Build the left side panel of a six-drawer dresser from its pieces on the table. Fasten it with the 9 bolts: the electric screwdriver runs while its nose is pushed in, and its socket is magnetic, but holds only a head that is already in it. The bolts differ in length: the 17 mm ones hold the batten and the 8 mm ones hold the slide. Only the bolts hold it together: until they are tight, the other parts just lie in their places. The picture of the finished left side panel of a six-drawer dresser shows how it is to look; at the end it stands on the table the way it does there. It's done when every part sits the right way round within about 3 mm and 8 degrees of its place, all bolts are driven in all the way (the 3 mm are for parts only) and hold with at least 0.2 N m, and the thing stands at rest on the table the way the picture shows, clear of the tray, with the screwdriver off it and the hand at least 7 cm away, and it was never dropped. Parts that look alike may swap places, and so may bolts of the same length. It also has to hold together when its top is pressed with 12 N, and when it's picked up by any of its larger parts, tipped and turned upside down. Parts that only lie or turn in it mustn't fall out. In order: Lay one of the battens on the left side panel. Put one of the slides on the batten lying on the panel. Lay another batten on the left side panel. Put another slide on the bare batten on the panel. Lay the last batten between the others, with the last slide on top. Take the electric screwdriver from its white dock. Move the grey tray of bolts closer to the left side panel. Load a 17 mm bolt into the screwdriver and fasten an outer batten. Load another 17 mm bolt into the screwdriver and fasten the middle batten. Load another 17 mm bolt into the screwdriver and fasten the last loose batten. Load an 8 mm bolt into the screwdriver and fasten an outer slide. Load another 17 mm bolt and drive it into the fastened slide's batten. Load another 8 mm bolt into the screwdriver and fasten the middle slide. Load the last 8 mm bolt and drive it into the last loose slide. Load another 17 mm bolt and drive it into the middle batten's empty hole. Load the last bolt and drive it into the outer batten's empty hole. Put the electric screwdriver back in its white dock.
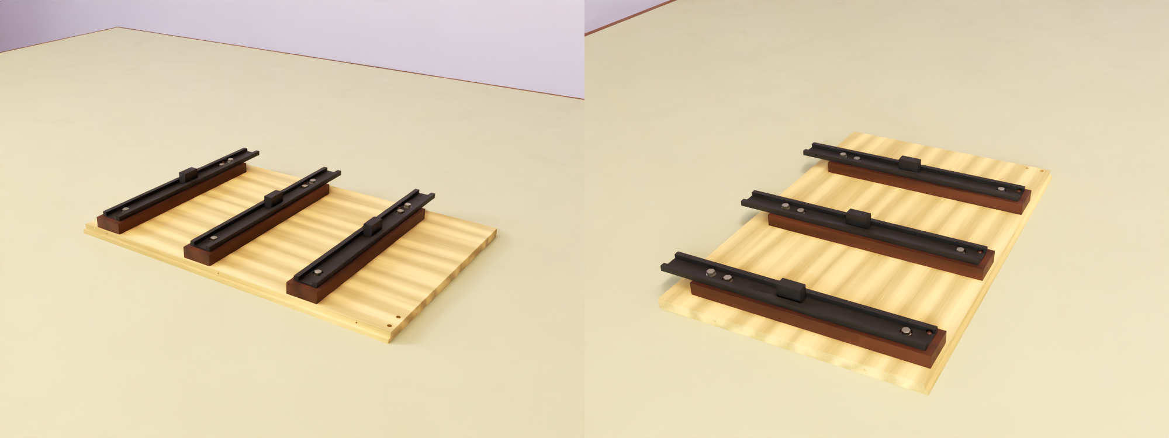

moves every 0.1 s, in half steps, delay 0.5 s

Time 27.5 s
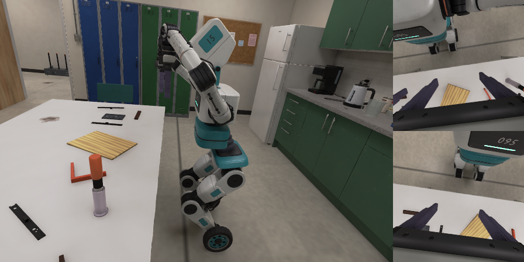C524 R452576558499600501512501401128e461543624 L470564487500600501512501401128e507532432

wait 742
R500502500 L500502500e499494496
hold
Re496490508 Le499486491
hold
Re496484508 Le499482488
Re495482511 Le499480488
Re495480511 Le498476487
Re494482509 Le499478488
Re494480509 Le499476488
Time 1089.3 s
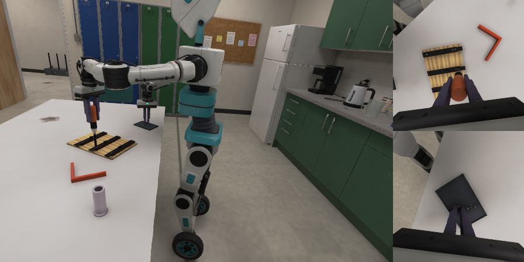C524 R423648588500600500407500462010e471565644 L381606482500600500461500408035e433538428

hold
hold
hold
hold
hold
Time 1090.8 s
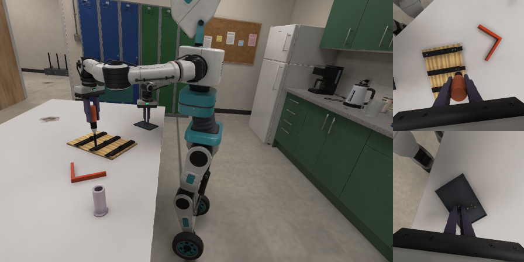C524 R423648588500600500407500462010e471565644 L381606482500600500461500408035e433538428

hold
hold
hold
hold
hold
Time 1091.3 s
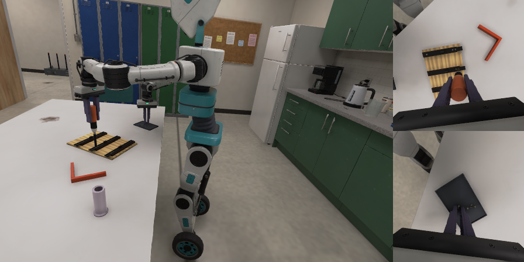C524 R423648588500600500407500462010e471565644 L381606482500600500461500408035e433538428

hold
hold
hold
hold
hold
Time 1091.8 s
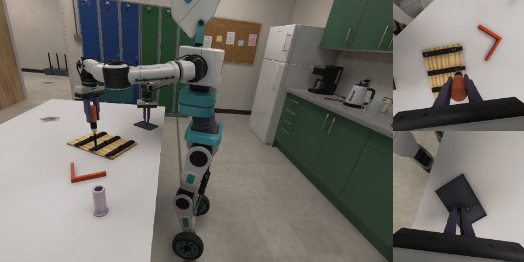C524 R423648588500600500407500462010e471565644 L381606482500600500461500408035e433538428

hold
hold
hold
hold
hold
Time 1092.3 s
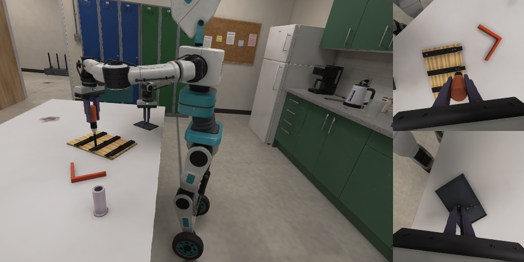C524 R423648588500600500407500462010e471565644 L381606482500600500461500408035e433538427

hold
hold
hold
hold
hold
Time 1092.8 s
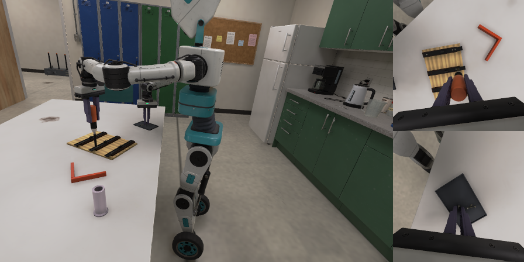C524 R423648588500600500407500462010e471565644 L381606482500600500461500408035e433538427

hold
hold
hold
hold
hold
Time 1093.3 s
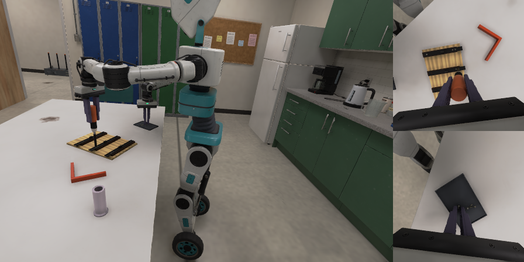C524 R423648588500600500407500462010e471565644 L381606482500600500461500408035e433538427

hold
hold
hold
hold
hold
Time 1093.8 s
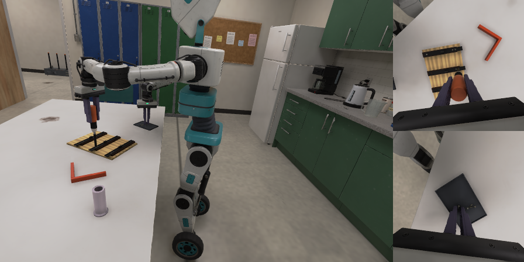C524 R423648588500600500407500462010e471565644 L381606482500600500461500408035e433538427

hold
hold
hold
L500498500
L500492500
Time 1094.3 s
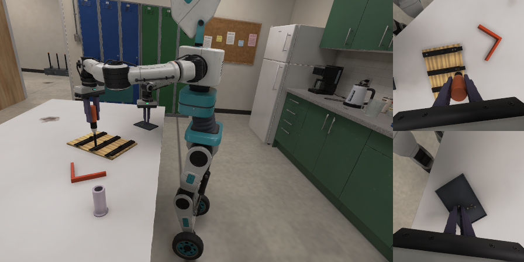C524 R423648588500600500407500462010e471565644 L381606482500600500461500408035e433538427

L497492499
L496492501
L496496501
hold
hold
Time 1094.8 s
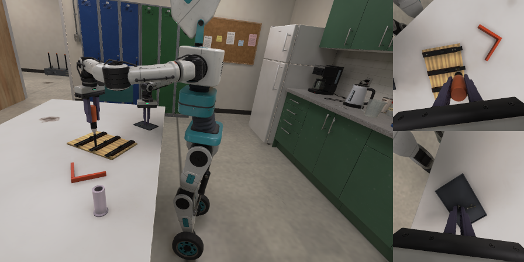C524 R423648588500600500407500462010e471565644 L381606482499600501461500408035e433538427

hold
hold
hold
hold
hold
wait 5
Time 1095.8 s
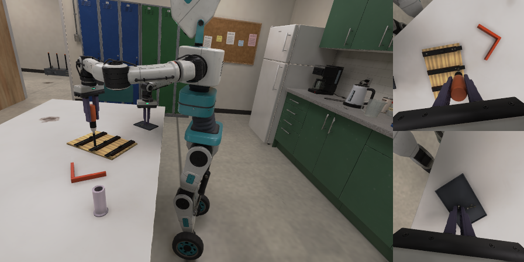C524 R423648588500600500407500462010e471565644 L380605482499600501461500408035e433538427

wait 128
L503500501
hold
hold
hold
hold
hold
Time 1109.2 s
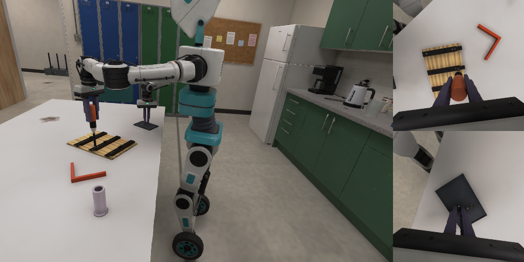C524 R423648588500600500407500462010e471565644 L380605482499600501461500408035e433538427

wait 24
L500500500e500492500
L500504500
L500504500
L500504500
hold
hold
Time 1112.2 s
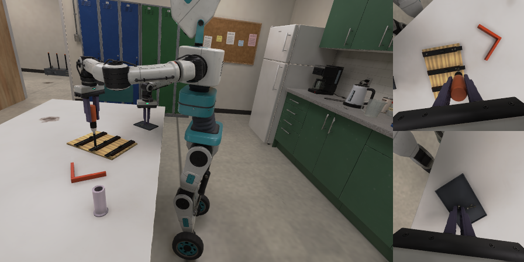C524 R423648588500600500407500462010e471565644 L380606482499600501461500408035e433538427

L500498500
hold
hold
hold
hold
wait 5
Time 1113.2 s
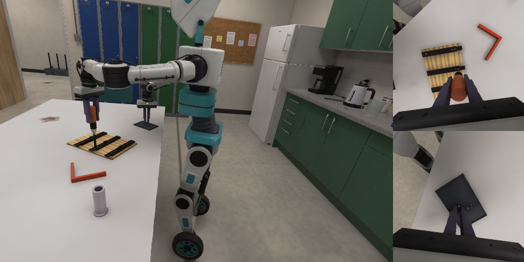C524 R423648588500600500407500462010e471565644 L380607482499600501461500408035e433538427

hold
hold
hold
hold
hold
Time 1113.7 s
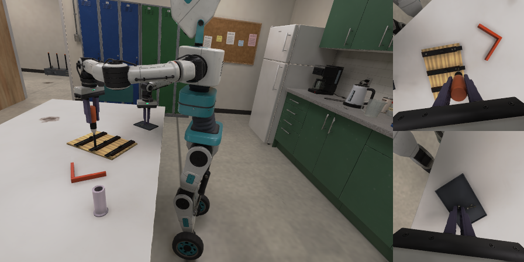C524 R423648588500600500407500462010e471565644 L380607482499600501461500408035e433538427

hold
hold
hold
hold
hold
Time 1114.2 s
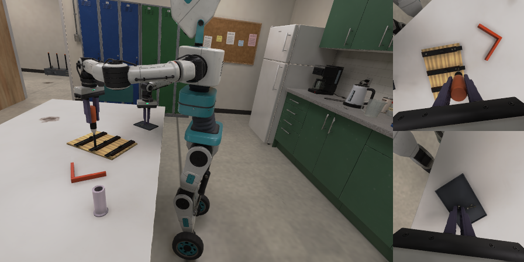C524 R423648588500600500407500462010e471565644 L380607482499600501461500408035e433538427

hold
hold
hold
hold
hold
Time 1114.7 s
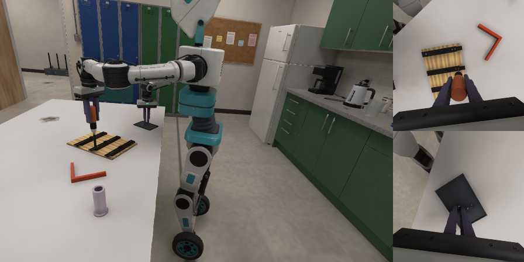C524 R423648588500600500407500462010e471565644 L380607482499600501461500408035e433538427

hold
hold
hold
hold
hold
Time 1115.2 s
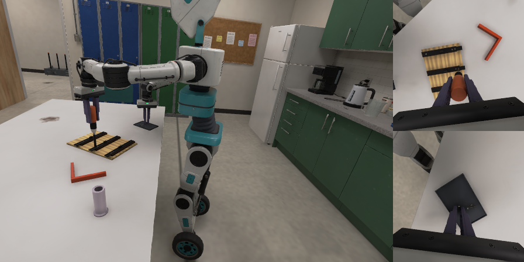C524 R423648588500600500407500462010e471565644 L380607482499600501461500408035e433538427

hold
hold
hold
hold
hold
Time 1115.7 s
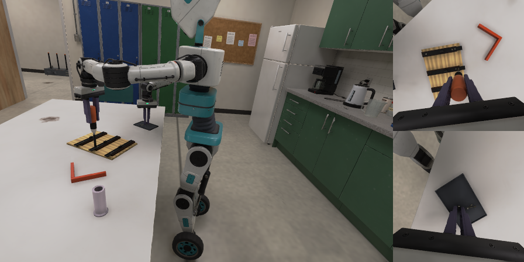C524 R423648588500600500407500462010e471565644 L380607482499600501461500408035e433538427

hold
hold
hold
hold
hold
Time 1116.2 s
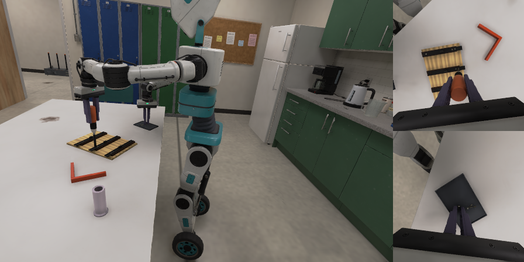C524 R423648588500600500407500462010e471565644 L380607482499600501461500408035e433538427

hold
hold
hold
hold
hold
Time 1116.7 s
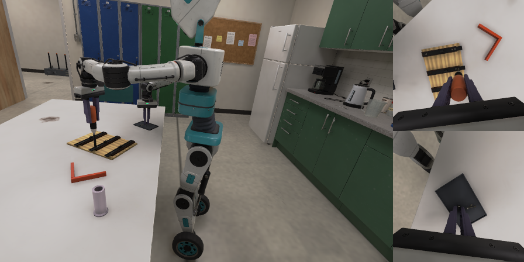C524 R423648588500600500407500462010e471565644 L380607482499600501461500408035e433538427

hold
hold
hold
hold
hold
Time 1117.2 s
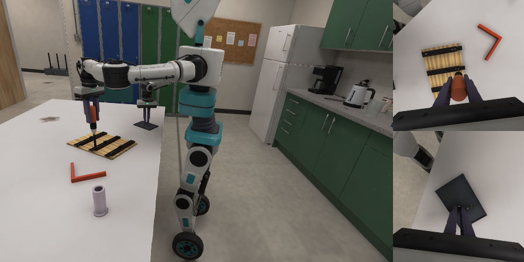C524 R423648588500600500407500462010e471565644 L380607482499600501461500408035e433538427

hold
hold
hold
hold
hold
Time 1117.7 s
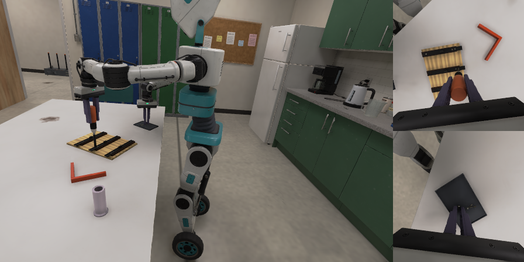C524 R423648588500600500407500462010e471565644 L380607482499600501461500408035e433538427

hold
hold
hold
hold
hold
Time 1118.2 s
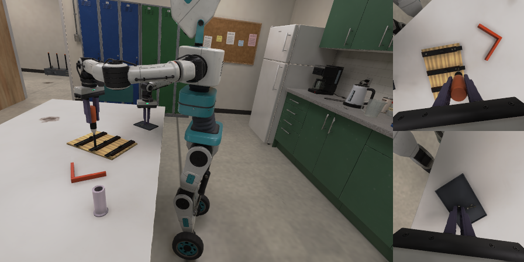C524 R423648588500600500407500462010e471565644 L380607482499600501461500408035e433538427

hold
hold
hold
hold
hold
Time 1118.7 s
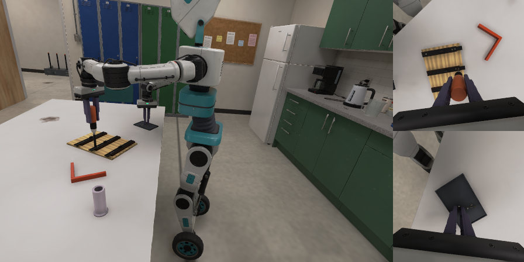C524 R423648588500600500407500462010e471565644 L380607482499600501461500408035e433538427

hold
hold
hold
hold
hold
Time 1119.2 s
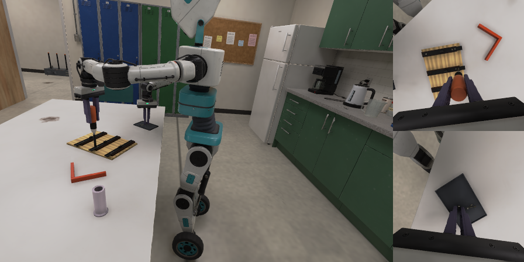C524 R423648588500600500407500462010e471565644 L380607482499600501461500408035e433538427

R500500500 L500500500
R500496500 L500502500
R499496503 L500506500
R498500504 L502506499
R499504503 L503510501
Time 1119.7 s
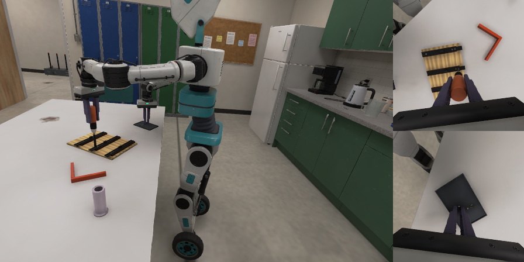C524 R423648588500600500407500462010e471565644 L380607482499600501461500408035e433538427

R500506500 L503512501
L500512500
hold
hold
hold
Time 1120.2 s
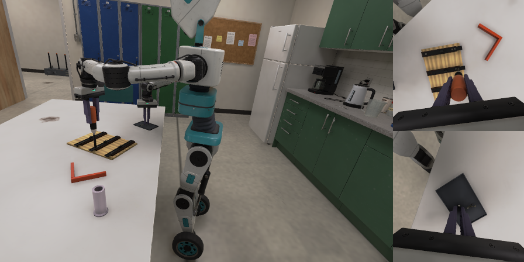C524 R422648589500600500407500462010e471565644 L380607482499600501461500408035e433538427

R500504500500500500490 L502508499
hold
hold
hold
R497504499500500500500
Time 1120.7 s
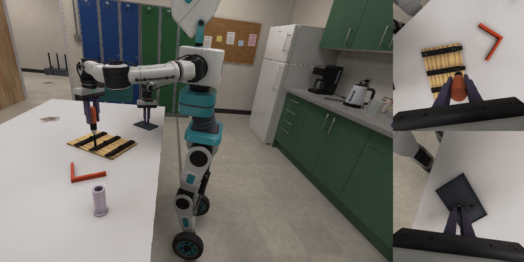C524 R423648589500600500407500462010e471565644 L380608482499600501462500408035e433538427

hold
hold
hold
hold
hold
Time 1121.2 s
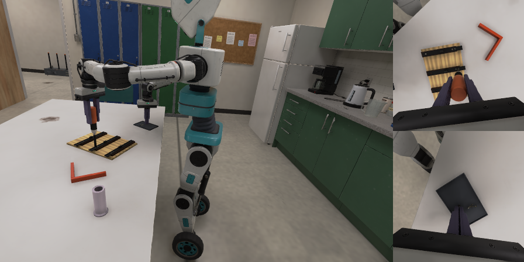C524 R423648589500600500407500462001e471565644 L380608482499600501461500408035e433538427

hold
hold
hold
hold
hold
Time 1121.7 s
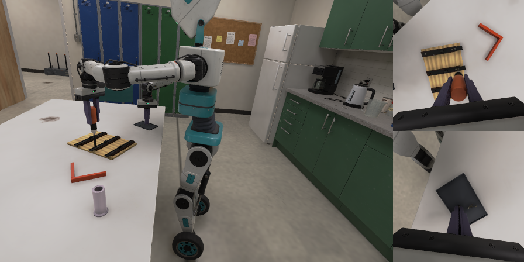C524 R423648589500600500407500462001e471565644 L380608482499600501462500408035e433538427

hold
hold
hold
hold
hold
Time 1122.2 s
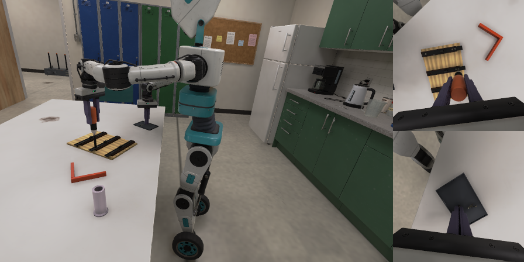C524 R423648589500600500407500462001e471565644 L380608482499600501461500408035e433538427

hold
hold
hold
hold
hold
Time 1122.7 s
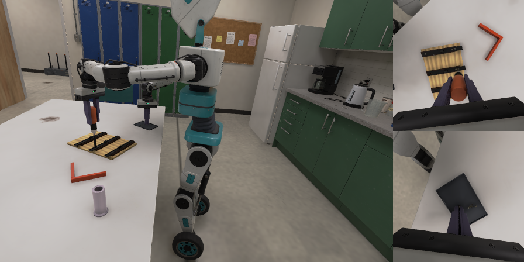C524 R423648589500600500407500462001e471565644 L380608482499600501461500408035e433538427

hold
hold
hold
hold
hold
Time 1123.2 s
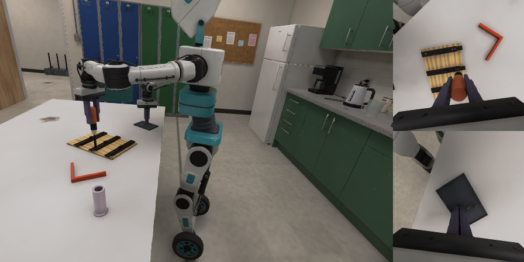C524 R423648589500600500407500462001e471565644 L380608482499600501461500408035e433538427

hold
hold
hold
hold
hold
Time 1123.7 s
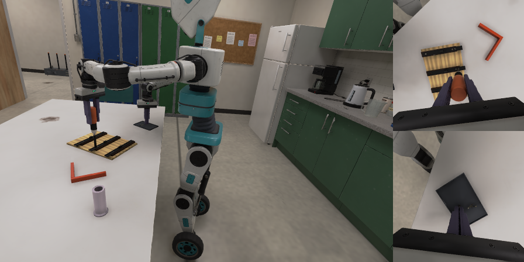C524 R423648589500600500407500462001e471565644 L380608482499600501461500408035e433538427

hold
hold
hold
hold
hold
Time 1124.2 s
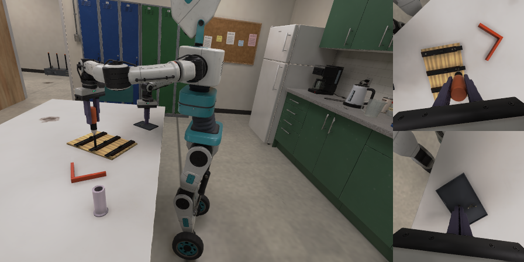C524 R423648589500600500407500462001e471565644 L380608482499600501461500408035e433538427

hold
hold
hold
hold
hold
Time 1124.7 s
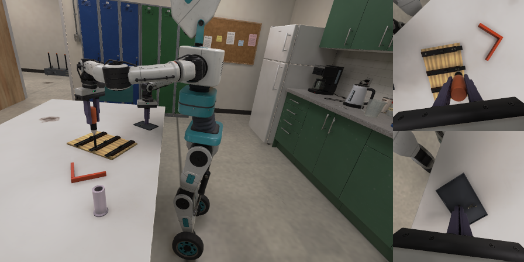C524 R423648589500600500407500462001e471565644 L380608482499600501461500408035e433538427

hold
hold
hold
R499496498 L502510499
R499486498 L501512497
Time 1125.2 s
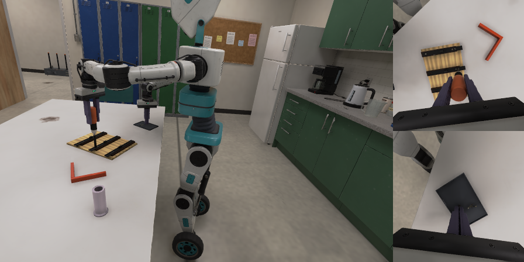C524 R423648589500600500407500462001e471565644 L380608482499600501461500408035e433538427

R499472496493500493500 L501514497
R502460489483498485500 L501514497
R503458476466498474500 L502514499
R507462464451500466500
R506462455442504467500
